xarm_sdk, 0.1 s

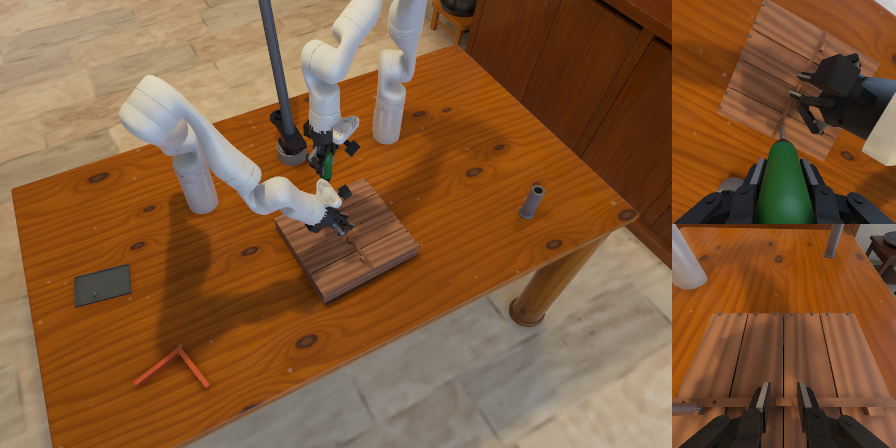R 392 -10 873, -4 64 -77, 100 6 0, 28. L 292 -18 1014, 1 -2 -100, 50 -87 2, 37. Camera 1078 -391 1966, -51 27 -82, 45 89 1
right.set_servo_cartesian([392.1, -9.8, 873.4, -179.9, -39.9, 93.6])
right.set_gripper_position(282)
left.set_servo_cartesian([291.8, -18.4, 1014.5, 178.7, 0.0, 29.9])
left.set_gripper_position(366)

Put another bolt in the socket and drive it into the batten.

right.set_servo_cartesian([392.0, -9.9, 872.4, -180.0, -40.0, 93.7])
left.set_servo_cartesian([293.1, -18.0, 1015.0, 178.7, 0.0, 29.9])
left.set_gripper_position(0)
